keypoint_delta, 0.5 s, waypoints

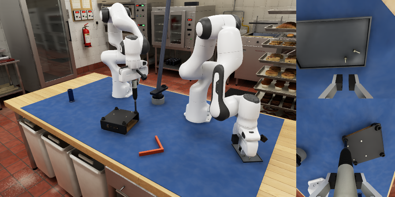R -97 445 1232, -1 100 1, -74 0 -68, 30. L 444 672 862, 0 100 0, -2 0 -100, 10. Camera 717, -1 40 91, 100 3 0

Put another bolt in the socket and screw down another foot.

R498500502478500480522500521 L500500500
